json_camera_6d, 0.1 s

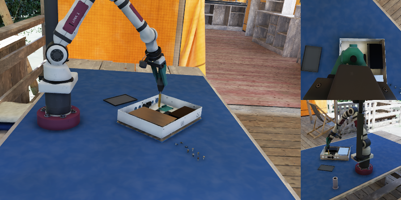R 51 -84 1386, 24 74 63, 73 29 -61, 34. Camera 557, 8 -93 -35
{"arm": {"position": [0.051, -0.084, 1.386], "rotation": [0.636, -0.610, 0.474, 0.735, 0.290, -0.613], "gripper": 0.034}}

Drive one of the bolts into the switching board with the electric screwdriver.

{"arm": {"position": [0.051, -0.083, 1.386], "rotation": [0.636, -0.609, 0.474, 0.734, 0.287, -0.615], "gripper": 0.000}}
